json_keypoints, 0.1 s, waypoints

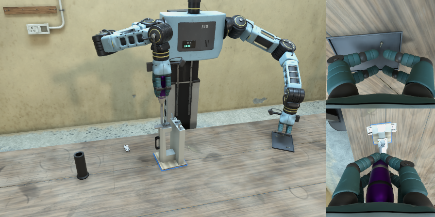R 473 -256 323, 0 2 -100, 100 0 0, 0, tips 20 -6 129, 19 5 131, -19 9 129, -19 -11 130. L 445 363 21, -2 -2 -100, -79 62 0, 6, tips 19 11 109, 19 -11 109, -19 -11 109, -19 11 109. Base. Camera 1327 -441 709, -87 19 -46, 22 98 0
{"right": {"points": [473.2, -258.9, 443.4, 463.2, -256.5, 323.5, 483.2, -256.4, 323.4], "thumb": [19.8, -6.2, 129.3], "index": [18.6, 5.0, 130.6], "middle": [-18.6, 9.4, 129.0], "ring": [-18.6, -10.5, 130.0]}, "left": {"points": [446.9, 365.6, 140.6, 434.4, 370.8, 20.7, 454.9, 354.7, 20.7], "thumb": [18.6, 11.3, 109.0], "index": [18.6, -11.0, 109.0], "middle": [-18.6, -11.3, 109.3], "ring": [-18.6, 11.0, 109.3]}, "base": [0.0, 0.0, 0.000]}

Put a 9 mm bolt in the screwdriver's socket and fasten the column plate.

{"right": {"points": [472.2, -258.6, 442.1, 462.1, -256.2, 322.2, 482.1, -256.1, 322.2], "thumb": [18.8, 1.4, 125.9], "index": [18.6, -10.2, 122.6], "middle": [-18.6, -2.4, 124.5], "ring": [-18.6, 3.0, 124.2]}, "left": {"points": [446.2, 365.8, 141.4, 433.9, 370.9, 21.5, 454.1, 355.1, 21.5], "thumb": [18.6, 11.4, 109.0], "middle": [-18.6, -11.4, 109.2], "ring": [-18.6, 11.1, 109.2]}, "base": [0.0, 0.3, 0.000]}
